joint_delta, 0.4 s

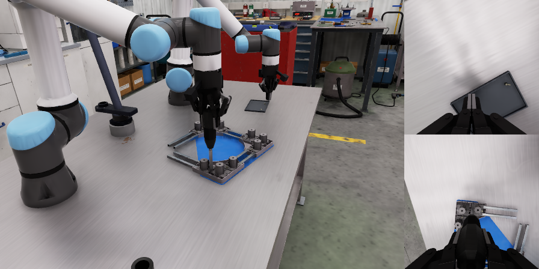R joints 17 1 114 116 90 116, 467 -159 944, 1 0 -100, -99 17 -1, 34. L joints -26 7 130 137 90 -52, 494 484 816, 1 0 -100, -44 -90 0, 0. Camera 791 -895 1283, -39 81 -43, 91 41 -4

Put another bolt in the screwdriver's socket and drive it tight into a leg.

R500501504505501501491 L500500500500499499500
